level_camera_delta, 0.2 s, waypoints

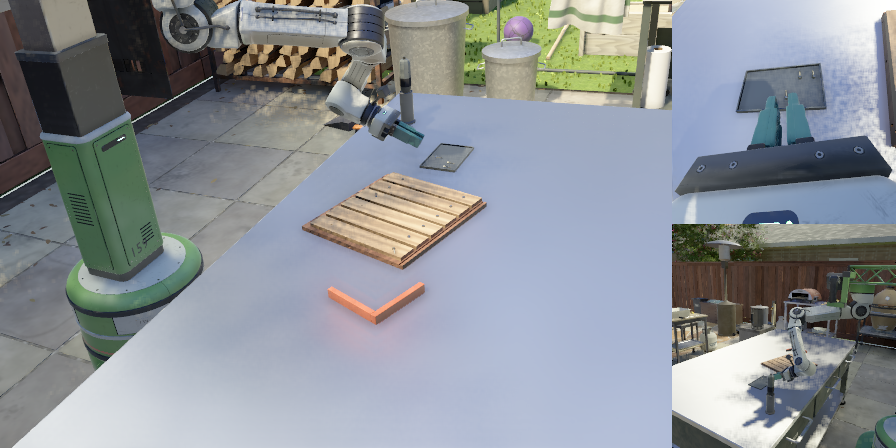R 135 746 1700, 83 46 -32, -36 0 -93, 13. Base. Camera 1559, -5 50 87, 99 10 0

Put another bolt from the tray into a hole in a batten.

R507503497 B500500500
